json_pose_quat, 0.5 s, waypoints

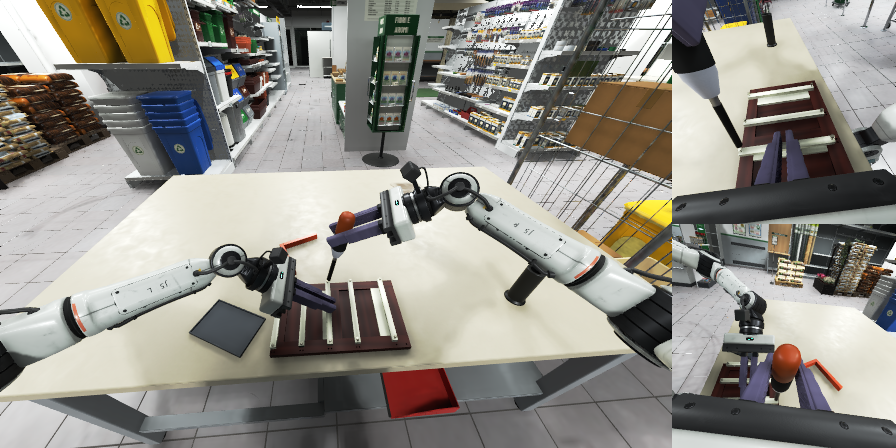R 541 -29 203, 15 87 -47, 99 -17 1, 36. L 470 -11 38, 0 -75 -66, -100 0 0, 8. Base. Head -4 38. Camera 156 -6 532, 79 -5 -61, -7 -100 0
{"right": {"position": [0.541, -0.029, 0.203], "rotation": [0.329, -0.654, -0.553, -0.397], "gripper": 0.036}, "left": {"position": [0.470, -0.011, 0.038], "rotation": [0.293, 0.642, -0.645, 0.293], "gripper": 0.008}, "base": [0.000, 0.000, 0.000], "head": [-0.068, 0.662]}

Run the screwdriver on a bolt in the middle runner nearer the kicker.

{"right": {"gripper": 0.000}, "left": {"position": [0.468, -0.009, 0.031], "rotation": [0.291, 0.644, -0.647, 0.286], "gripper": 0.009}}
